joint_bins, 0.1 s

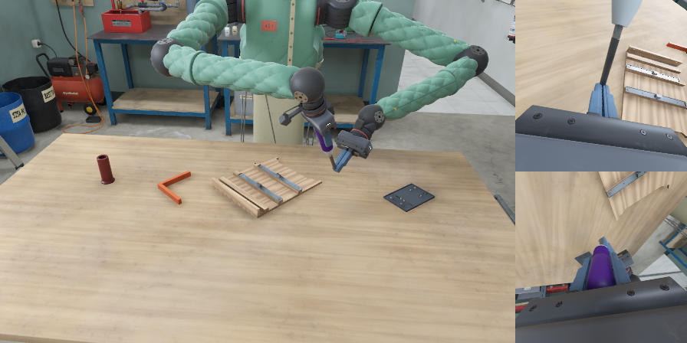R joints 82 13 -83 77 -71 87 -57, 790 172 259, -38 30 -88, -83 -53 18, 33. L joints 54 66 -79 121 38 -28 -145, 720 230 121, 62 -52 -59, -64 -77 1, 1. Torso joints 716. Base. Camera 1798 81 760, -85 -9 -53, -10 99 0

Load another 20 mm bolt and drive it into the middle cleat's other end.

128 128 128 128 128 128 128 0 128 128 128 128 128 128 128 0 128 128 128 128
